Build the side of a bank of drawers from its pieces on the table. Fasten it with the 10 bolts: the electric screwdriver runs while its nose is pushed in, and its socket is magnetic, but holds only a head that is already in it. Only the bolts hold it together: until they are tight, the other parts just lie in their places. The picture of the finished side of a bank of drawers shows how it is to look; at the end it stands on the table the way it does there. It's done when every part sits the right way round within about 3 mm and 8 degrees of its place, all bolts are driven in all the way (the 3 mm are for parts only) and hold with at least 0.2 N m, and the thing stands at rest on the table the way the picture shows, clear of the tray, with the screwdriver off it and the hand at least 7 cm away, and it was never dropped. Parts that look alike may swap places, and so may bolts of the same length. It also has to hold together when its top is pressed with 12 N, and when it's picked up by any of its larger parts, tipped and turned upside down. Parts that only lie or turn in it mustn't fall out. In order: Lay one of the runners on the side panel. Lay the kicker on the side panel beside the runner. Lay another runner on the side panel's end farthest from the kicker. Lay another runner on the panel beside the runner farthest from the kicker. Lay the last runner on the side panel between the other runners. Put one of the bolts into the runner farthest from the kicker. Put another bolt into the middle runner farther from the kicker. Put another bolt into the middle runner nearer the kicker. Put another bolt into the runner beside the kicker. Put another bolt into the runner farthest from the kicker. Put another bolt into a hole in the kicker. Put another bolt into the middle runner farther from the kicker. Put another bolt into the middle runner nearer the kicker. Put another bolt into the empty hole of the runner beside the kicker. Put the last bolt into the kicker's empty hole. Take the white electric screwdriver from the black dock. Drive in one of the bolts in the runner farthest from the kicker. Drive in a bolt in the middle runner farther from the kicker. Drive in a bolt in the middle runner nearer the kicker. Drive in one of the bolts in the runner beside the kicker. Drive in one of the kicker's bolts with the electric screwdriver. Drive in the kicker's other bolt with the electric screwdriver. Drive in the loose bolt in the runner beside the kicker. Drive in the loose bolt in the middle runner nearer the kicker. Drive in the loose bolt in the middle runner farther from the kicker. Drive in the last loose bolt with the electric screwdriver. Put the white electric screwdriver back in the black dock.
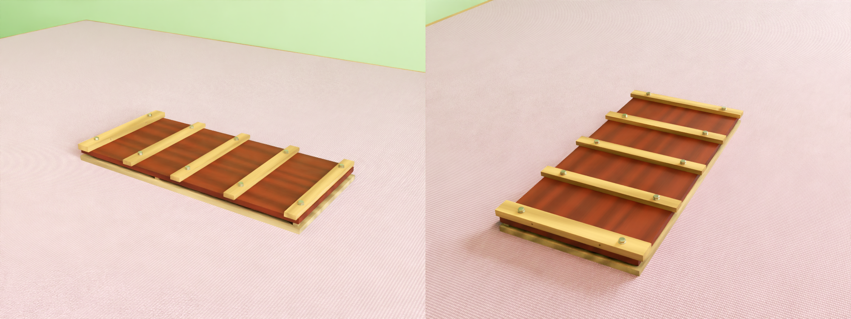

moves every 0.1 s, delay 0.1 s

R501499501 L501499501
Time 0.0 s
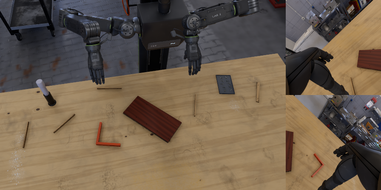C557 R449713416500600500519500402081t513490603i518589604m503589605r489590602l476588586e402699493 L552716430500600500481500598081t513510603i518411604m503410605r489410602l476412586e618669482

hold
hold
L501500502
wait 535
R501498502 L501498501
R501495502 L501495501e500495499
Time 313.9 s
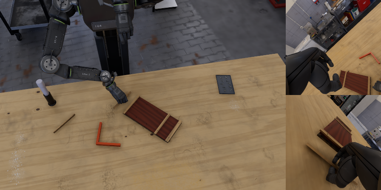C557 R467804435510599492577487438004t514528590i515552592m505536562r492534555l482533550e380727441 L476677431500600500481500598011t514477590i514444592m505464562r491466555l482467550e542633485

Rt501504500i501495500
Rt500504500
Ri501495500
Rt500503500i501495499
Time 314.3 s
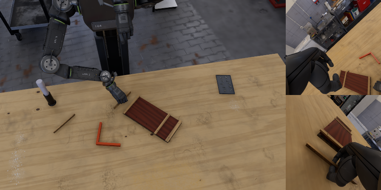C557 R467804435510599492577487438000t515531590i516548592m505536562r492534555l482533550e380727441 L476677431500600500481500598011t514477590i514444592m505464562r491466555l482467550e542633485

Rt500499500i500499499
Rt500501498i500498498r500500499l500500499
Rt501504497i501495497m500500498r500500498l500500498
Rt501506497i501494497m500500497r500500497l501500498
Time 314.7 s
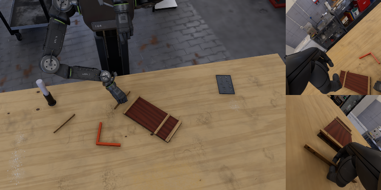C557 R467804435510599492577487438000t514531590i516546591m505536562r492534555l482533550e380727441 L476677431500600500481500598011t514477590i514444592m505464562r491466555l482467550e542633485

Rl501500498
Rt501506498m500500497r500500498l501500498
Ri501494497r500500498l500500498
Rm500500497r500500498l500500498
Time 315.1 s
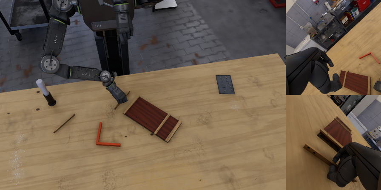C557 R467804435510599492577487438000t514531590i516545592m505536558r492533552l483533547e380727441 L476677431500600500481500598011t514477590i514444592m505464562r491466555l482467550e542633485

Rr500500498l500500498
Rt501506497m500500497r500500498
Rr500501498l500501498
Rm500500498
Rm500501499
Rm500501499r499501499l500501499
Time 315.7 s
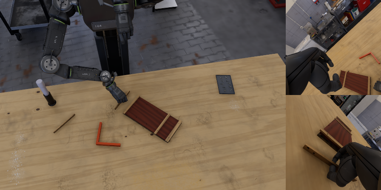C557 R467804435510599492577487438000t515532590i516545592m505537554r492534548l482534544e380727441 L476677431500600500481500598011t514477590i514444592m505464562r491466555l482467550e542633485

Rm500501499
hold
Rr500501499
hold
Rr500501499
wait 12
R499498500t501505498
R499496500i500495497
R500493501t501504498
R500489501
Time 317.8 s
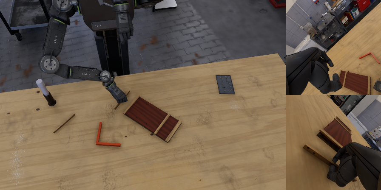C557 R467804434510599492577487438000t515531590i516545592m505538553r492536547l482535543e379727441 L476677431500600500481500598011t514477590i514444592m505464562r491466555l482467550e542633485

R501484501i501496498
R504479498
R510477494e508484489
R518478487m500500501r500500501
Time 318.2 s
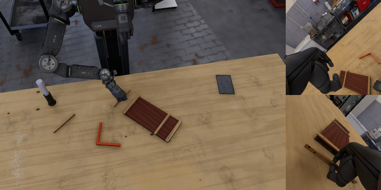C557 R467799434510599492577487438000t515531590i516545592m505538553r492536547l482535543e379725440 L476677431500600500481500598011t514477590i514444592m505464562r491466555l482467550e542633485

R528481480501501501500
R539485473l500500501
R547488469501501502500t501504499
R550490467501501502500e552486490
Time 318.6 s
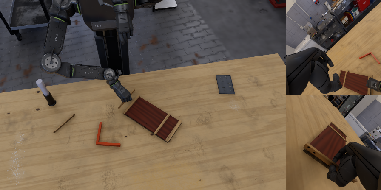C557 R476792428509599493577488437000t515531590i516545592m505538554r492536548l482535543e387719435 L476677431500600500481500598011t514477590i514444592m505464562r491466555l482467550e542633485

R548493469501501501500
R541499475
R531506482500501500500
R518513489
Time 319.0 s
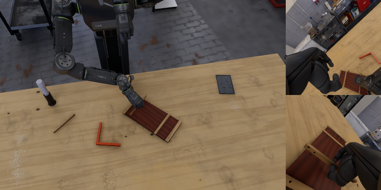C557 R493790417507600495576491436000t515532590i516545592m505538554r492536548l482535544e405716433 L476677431500600500481500598011t514477590i514444592m505464562r491466555l482467550e542632485

R509516495
R502516499
R499513501
R499507501
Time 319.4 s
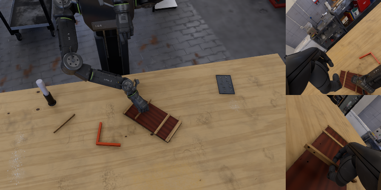C557 R499795413507600495576492435000t515532590i516545592m505538554r492536548l482535544e411719435 L476677431500600500481500598011t514477590i514444592m505464562r491466555l482467550e542632485

hold
hold
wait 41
R500501500
R500502500e504498500
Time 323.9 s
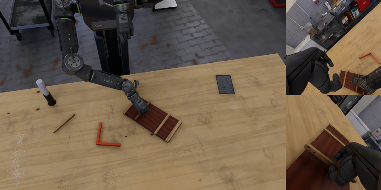C557 R499797413507600494576491436000t515532590i516545592m505538554r492536548l482535544e412720436 L476677431500600500481500598011t514477590i514444592m505464562r491466555l482467550e542632485

R500504500499500501500
R499505499t501504498
R499505499
R499504500499500500500
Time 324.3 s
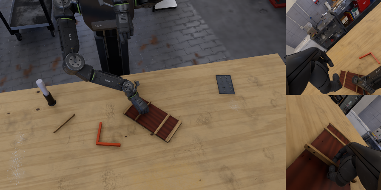C557 R499799413506600494576491436000t515532590i516545592m505538554r492536548l482535544e413720436 L476677431500600500481500598011t514477590i514444592m505464562r491466555l482467550e542632485

R499503501
hold
hold
R500500501
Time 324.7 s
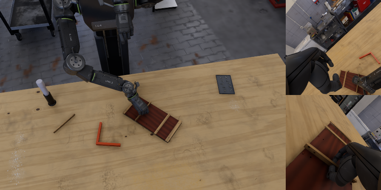C557 R499800413506600493576491436000t515532590i516545592m505538554r492536548l482535544e413721437 L476677431500600500481500598011t514477590i514444592m505464562r491466555l482467550e542632485

hold
hold
hold
hold
hold
hold
hold
hold
hold
hold
hold
hold
hold
hold
hold
hold
Rt500503498
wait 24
Rt501503499i500497499
Rt500501500i500499500
Rt500499500i500501500
Rt500499500
Rt500498500i500502500
Rt500497500i500503500
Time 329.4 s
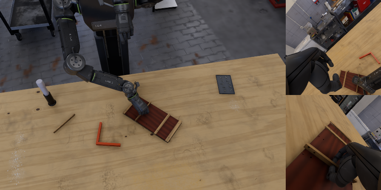C557 R499800413506600493576491436000t515530590i516546592m505538554r492536548l482535544e413721437 L476677431500600500481500598011t514477590i514444592m505464562r491466555l482467550e542632485

Rt500493501i499508500m500500501r500499501l500500501
Rt500490502i499510500m500499504r500498503l500499503
Rt500489502i499507500m500499506r500498503
Rt499491501i499503500m500499506r500499505l501498504
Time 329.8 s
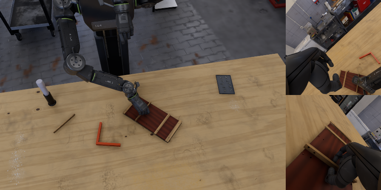C557 R499800413506600493576491436010t515524590i515555592m505537556r492534550l482534546e413721437 L476677431500600500481500598011t514477590i514444592m505464562r491466555l482467550e542632485

Rt499493500m500500504r500500504l501499503
Rm500500503
Rt500497500r500500502l500500502
Rt500499500
R499500501500499500500
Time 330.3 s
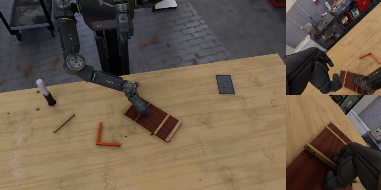C557 R499800413506600493576491436016t514518589i514556592m505536562r492534555l482533550e413721437 L476677431500600500481500598011t514477590i514444592m505464562r491466555l482467550e542632485

R498499501501499501500t500500501
R498498501502498502500t500501501
R497497502503497503500
R497496502503496504500t500502501
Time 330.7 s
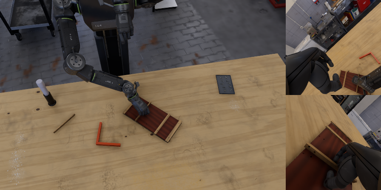C557 R498800413504600495577493437015t514519590i514556592m505536562r492534555l482533550e414720436 L476677431500600500481500598011t514477590i514444592m505464562r491466555l482467550e542632485

R497496502503496504500t500503500
R498496502503496503500t500503500
R497498502
R497498502
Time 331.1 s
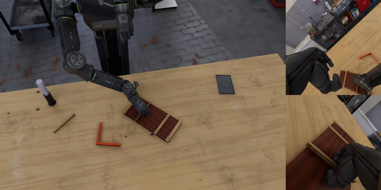C557 R498799414500600499580499441012t514522590i514556592m505536562r492534555l482533550e415716435 L476677431500600500481500598011t514477590i514444592m505464562r491466555l482467550e542632485

R496499503
R495499503
R495499503
R496499504
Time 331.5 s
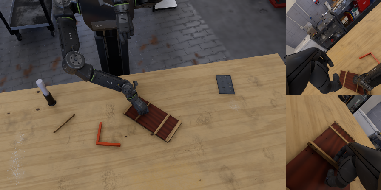C557 R496799414500600499581499441012t514522590i514556592m505536562r492534555l482533550e414716434 L476677431500600500481500598011t514477590i514444592m505464562r491466555l482467550e542632485

R496499504
hold
R498500501
R500501501
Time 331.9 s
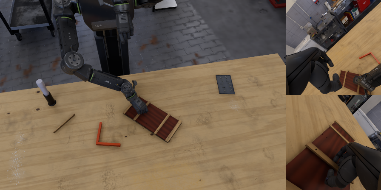C557 R495799415500600499581499441012t514522590i514556592m505536562r492534555l482533550e412716434 L476677431500600500481500598011t514477590i514444592m505464562r491466555l482467550e542632485

R501502500
R501502500500499500500
hold
R499500500
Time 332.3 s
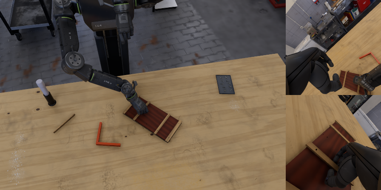C557 R496800415500600499581500441012t514522590i514556592m505536562r492534555l482533550e413716434 L476677431500600500481500598011t514477590i514444592m505464562r491466555l482467550e542632485

R498499501
hold
R498499502
R498500502
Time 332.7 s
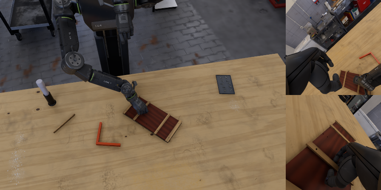C557 R495800415500600499581500442012t514522590i514556592m505536562r492534555l482533550e413716434 L476677431500600500481500598011t514477590i514444592m505464562r491466555l482467550e542632485

R498500502
R498500502
hold
hold
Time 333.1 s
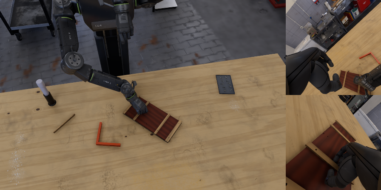C557 R495800415500600499581500442012t514522590i514556592m505536562r492534555l482533550e412717434 L476677431500600500481500598011t514477590i514444592m505464562r491466555l482467550e542632485

R499499501
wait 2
R500500500
R501500500
hold
R500499500
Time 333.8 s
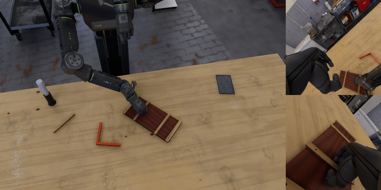C557 R495800415500600499581500442012t514522590i514556592m505536562r492534555l482533550e412717434 L476677431500600500481500598011t514477590i514444592m505464562r491466555l482467550e542632485

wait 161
Lt500499500i500502500
R499496501 L499504501501503500500i500502499e500500501
R498491501 L498511501502506500500t501492498i501508497m500500498r500500499l500500499e500499503
R492485501500501500500 L497520500503510500500t502486494i503513493m500500497r500500497l501500498e501500502
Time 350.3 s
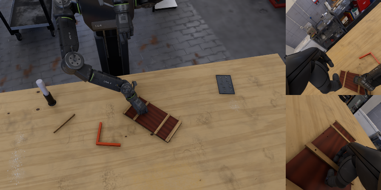C557 R495800415500600499581500442012t514522590i514556592m505536562r492534555l482533550e413717434 L476677431500600500482500598010t514477590i514445592m505464562r491466555l482467550e542632485

R484481501500502500500 L496527500504514499500t502483492i503515492
R471478502500503500500e471483490 L495534499505518500500t501489495i501509496m500500497r500500498l501499498
R460477502500504500500 L495539498506521500500t499508504i498492505m500500503r500500502l500500501
R449476504501505500500 L495542498506522501500m500500502r500500502e512525483
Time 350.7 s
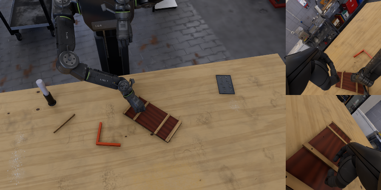C557 R490794415500600499580499440012t514522590i514556592m505536562r492534555l482533550e406713432 L475686431501600505498495600000t515465587i516455587m505464559r491466552l483467548e543634484

R443475504501506500500 L495543500505522501500
R439474504501506501500 L496543501504522502500m500500501r500500501l500500501
R438475504501506501500e442478506 L496543501504522503500r500500501l500500501
R439475503501506501500 L497543500504522504500
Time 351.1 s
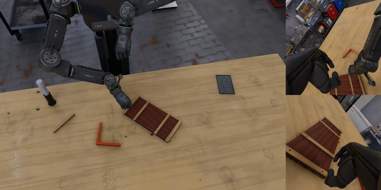C557 R471785416500600499575499434012t514522590i514556592m505536562r492534555l482533550e386706430 L473702431502599512525488596005t515473590i515448591m505464561r491466554l482467549e547643478

R440476503501507501500 L497544499504522504500e510532485
R440476504501507500500 L497544498503522504500
R440477504500506500500e446478525 L496544497502522504500
R440478503500506501500 L497544497501522505500
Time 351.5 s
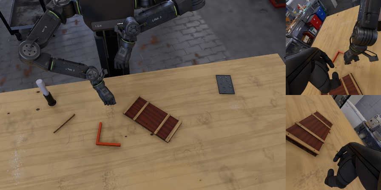C557 R450776416500600499570499428012t514522590i514556592m505536562r492534555l482533550e366699436 L472717430502599516551485585005t515474590i515448591m505464562r491466555l482467550e551655473

R441478501501506501500 L497545497501522505500e504535488
R442477502501507501500 L498545498500522505500
R443477503501507500500 L498545498499522505500
R443476504501507500500 L498544498499522506500
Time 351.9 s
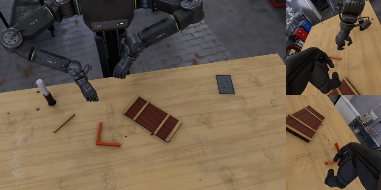C557 R428768417500600499564499423012t514522590i514556592m505536562r492534555l482533550e347692448 L471734429501598518573487567005t515474590i515448591m505464562r491466555l482467550e552667468

R442475504501506501500 L499544497499522506500
R440476504500506501500 L500544496498522506500e497541492
R440476504500506501500e468501565 L500545496497522505500
R439477504500507500500 L499544496496522505500
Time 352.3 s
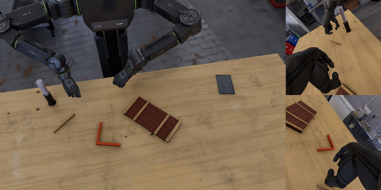C557 R408759418500600499558499418012t514522590i514556592m505536562r492534555l482533550e331688468 L470750427499599517589493544005t515474590i515448591m505464562r491466555l482467550e553682465

R439477504501507500500 L498544497496522505500
R439475503501506500500 L498542496495522505500e488541496
R440476503501506501500 L500543496495522505500
R443477503500506501500 L500543495494522505500
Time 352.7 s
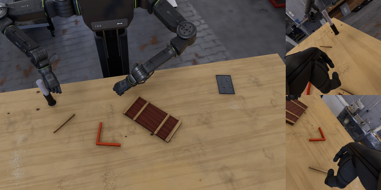C557 R386751419500600499551499414012t514522590i514556592m505536562r492534555l482533550e323691492 L469766425497599514598500518005t515474590i515448591m505464562r491466555l482467550e550698463

R447478503500506501500 L500544495494521505500
R456482503500505500500 L499542495494520504500
R465486502500504500500e501506518 L499538496493519503500e478528497
R478492502 L500531497494516503500
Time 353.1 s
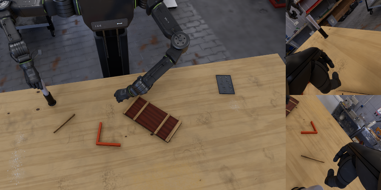C557 R367743420500600499545499411012t514522590i514556592m505536562r492534555l482533550e322693506 L469782423494599509599507491005t515474590i515448591m505464562r491466555l482467550e543712463

L500523498495512502500
R498498501 L500514499497507501500
hold
L501501501499501500500
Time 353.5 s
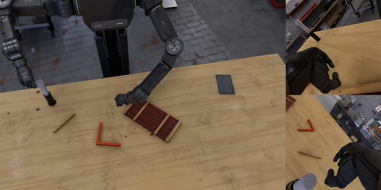C557 R361741420500600499543499410012t514522590i514556592m505536562r492534555l482533550e323695509 L468791422492600504596509475005t515474590i515448591m505464562r491466555l482467550e537719462

hold
hold
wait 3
B501499499
B504493492
